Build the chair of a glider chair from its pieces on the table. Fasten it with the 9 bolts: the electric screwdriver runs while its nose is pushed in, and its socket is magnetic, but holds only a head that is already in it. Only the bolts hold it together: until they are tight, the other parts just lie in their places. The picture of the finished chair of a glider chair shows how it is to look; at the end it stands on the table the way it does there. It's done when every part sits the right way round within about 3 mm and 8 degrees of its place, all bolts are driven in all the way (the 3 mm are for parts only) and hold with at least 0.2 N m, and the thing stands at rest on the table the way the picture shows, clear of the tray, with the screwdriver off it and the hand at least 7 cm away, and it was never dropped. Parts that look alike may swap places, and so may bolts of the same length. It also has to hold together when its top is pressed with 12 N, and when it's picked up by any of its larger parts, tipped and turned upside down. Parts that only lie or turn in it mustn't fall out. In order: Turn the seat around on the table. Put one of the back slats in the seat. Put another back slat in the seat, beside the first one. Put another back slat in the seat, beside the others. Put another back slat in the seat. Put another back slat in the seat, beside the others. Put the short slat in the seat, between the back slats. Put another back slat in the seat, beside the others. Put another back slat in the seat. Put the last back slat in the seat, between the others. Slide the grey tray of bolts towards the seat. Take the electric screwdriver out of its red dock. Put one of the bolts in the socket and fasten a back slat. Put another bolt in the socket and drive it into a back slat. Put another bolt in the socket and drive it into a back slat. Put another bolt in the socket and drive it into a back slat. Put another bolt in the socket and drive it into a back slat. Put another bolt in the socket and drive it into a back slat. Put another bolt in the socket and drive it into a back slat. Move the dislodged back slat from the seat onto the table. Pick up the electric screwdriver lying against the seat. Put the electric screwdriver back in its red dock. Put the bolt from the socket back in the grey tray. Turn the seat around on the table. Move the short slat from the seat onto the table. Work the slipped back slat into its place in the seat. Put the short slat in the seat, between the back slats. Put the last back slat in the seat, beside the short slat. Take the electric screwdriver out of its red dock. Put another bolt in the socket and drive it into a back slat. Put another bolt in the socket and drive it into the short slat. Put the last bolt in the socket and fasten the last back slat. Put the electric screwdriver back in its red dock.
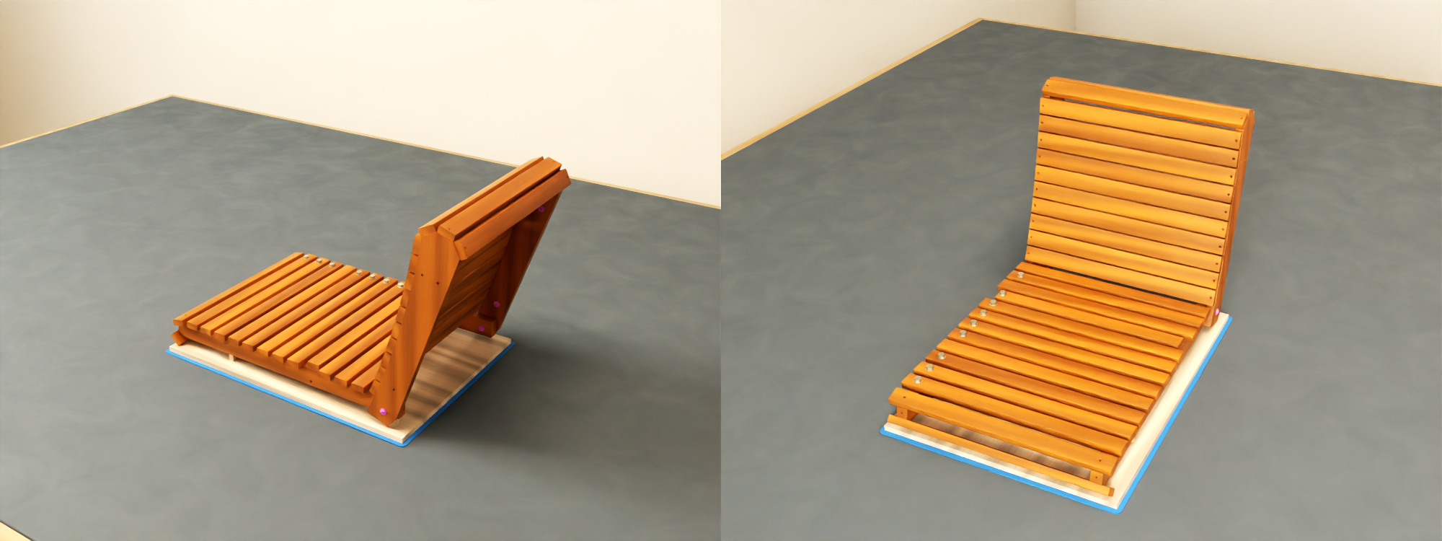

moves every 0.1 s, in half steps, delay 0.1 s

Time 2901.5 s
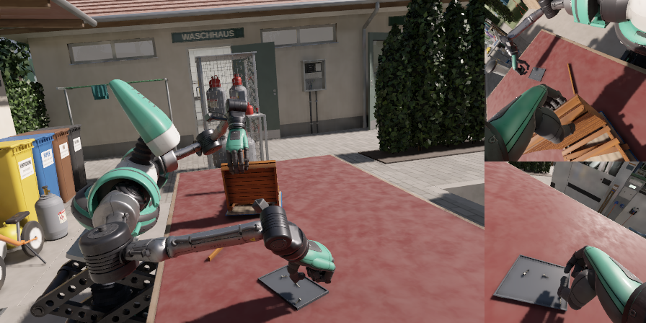C513 R529611415488595529593500538000t518536607i518558608m506543574r490540566l478539559e430574398 L490572533502598520512479597026t515477624i521433625m504438625r487432621l472426609e461559611

hold
hold
hold
hold
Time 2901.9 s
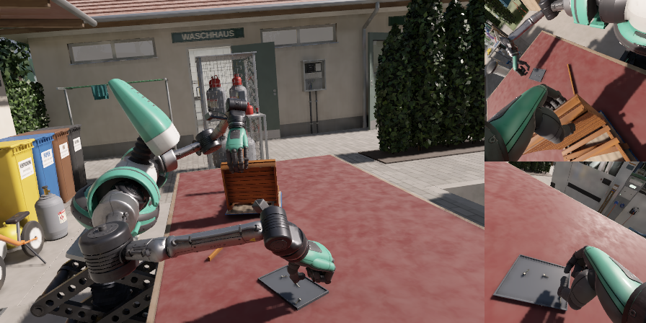C513 R529611415488595529593500538000t518536607i518558608m506543574r490540566l478539559e430574398 L490572534502598520513480597026t516477624i521433625m504438625r487432621l472426609e460559612

hold
Lt503457481
Lm501507498
hold
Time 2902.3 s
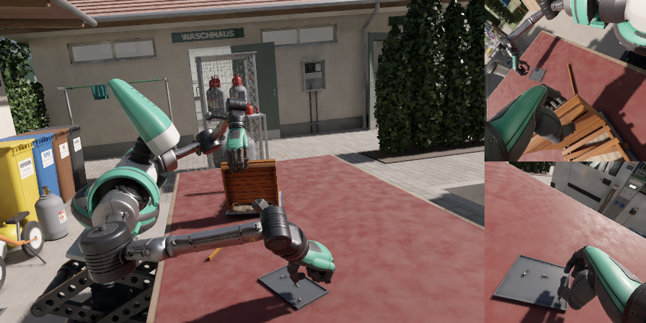C513 R529611415488595529593500538000t518536607i518558608m506543574r490540566l478539559e430574398 L490572534502598520513480597026t515477624i521433625m504438625r487432621l472426609e460559612

hold
Lm500507497
hold
hold
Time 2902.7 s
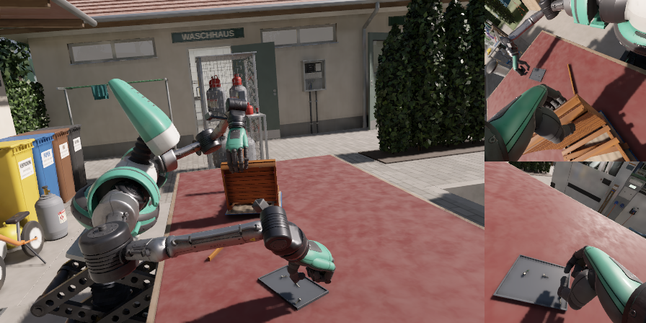C513 R529611415488595529593500538000t518536607i518558608m506543574r490540566l478539559e430574398 L490572534502598520513480597026t515477624i521433625m505438625r487432621l472426609e460559612

hold
hold
hold
hold
